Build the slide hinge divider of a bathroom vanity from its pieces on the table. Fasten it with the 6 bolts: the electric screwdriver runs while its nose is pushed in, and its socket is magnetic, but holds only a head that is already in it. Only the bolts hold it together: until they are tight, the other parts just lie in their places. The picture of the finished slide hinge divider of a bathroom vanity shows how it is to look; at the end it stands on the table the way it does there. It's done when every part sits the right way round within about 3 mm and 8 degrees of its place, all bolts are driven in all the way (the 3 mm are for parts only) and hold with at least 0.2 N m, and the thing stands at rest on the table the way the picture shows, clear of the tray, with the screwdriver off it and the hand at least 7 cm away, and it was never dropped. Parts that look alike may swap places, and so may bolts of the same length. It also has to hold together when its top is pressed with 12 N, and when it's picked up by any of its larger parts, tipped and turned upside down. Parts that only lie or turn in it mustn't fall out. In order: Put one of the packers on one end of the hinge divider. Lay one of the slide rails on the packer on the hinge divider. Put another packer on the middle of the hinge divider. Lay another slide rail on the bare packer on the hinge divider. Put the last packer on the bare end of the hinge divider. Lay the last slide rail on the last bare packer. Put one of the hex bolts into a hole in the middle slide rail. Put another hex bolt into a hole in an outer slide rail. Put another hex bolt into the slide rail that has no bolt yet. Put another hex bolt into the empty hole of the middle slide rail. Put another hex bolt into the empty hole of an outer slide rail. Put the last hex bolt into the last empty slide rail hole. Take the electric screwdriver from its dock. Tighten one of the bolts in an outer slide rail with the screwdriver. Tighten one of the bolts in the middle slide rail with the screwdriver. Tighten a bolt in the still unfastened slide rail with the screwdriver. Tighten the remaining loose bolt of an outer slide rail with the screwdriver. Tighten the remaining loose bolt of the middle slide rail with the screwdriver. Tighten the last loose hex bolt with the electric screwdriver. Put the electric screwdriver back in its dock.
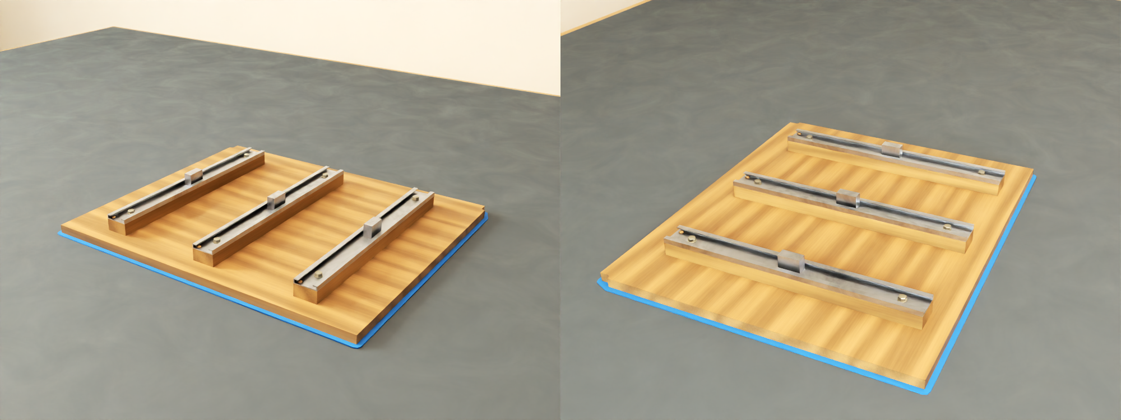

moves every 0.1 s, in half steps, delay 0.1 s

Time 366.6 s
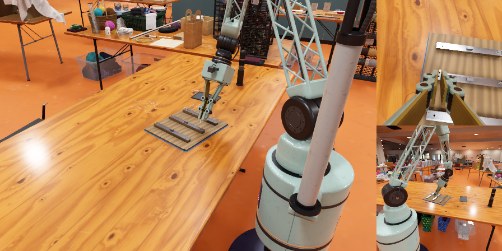C530 R517662546470588463426503567006e560478538

R500502500
R500506500
R502510501
R502510501
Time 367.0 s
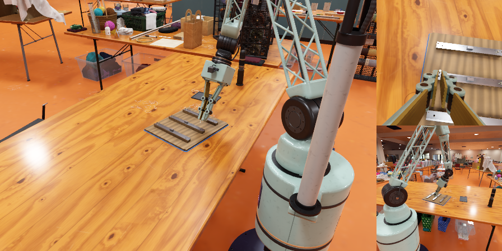C530 R517663546470588463426503567006e560479539

R500510500502500501500
R498512501
R498512501
R500512500
